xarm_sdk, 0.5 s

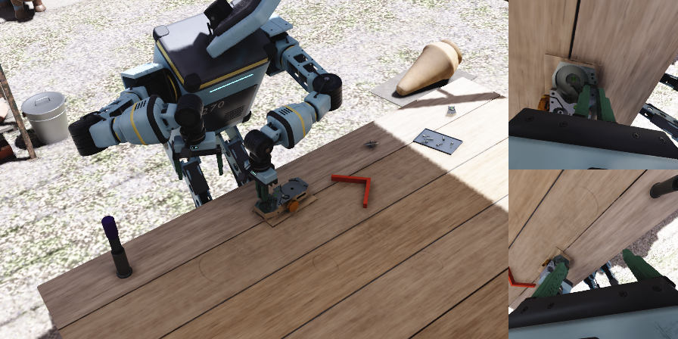R 465 -299 268, 0 1 -100, -51 -86 0, 104. L 442 -87 46, -1 -1 -100, -100 -4 1, 13. Base. Camera 1668 -842 1288, -67 40 -62, 57 82 -8
right.set_servo_cartesian([465.3, -299.4, 267.8, -179.7, 0.3, -30.4])
right.set_gripper_position(801)
left.set_servo_cartesian([442.1, -87.1, 45.8, 179.6, -0.7, -87.7])
left.set_gripper_position(101)
base.move(0.0, 0.0, 0.0)

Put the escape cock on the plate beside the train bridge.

right.set_servo_cartesian([465.2, -299.3, 267.8, -179.7, 0.3, -30.4])
left.set_servo_cartesian([442.0, -86.9, 43.2, 179.6, -0.7, -87.7])
left.set_gripper_position(0)
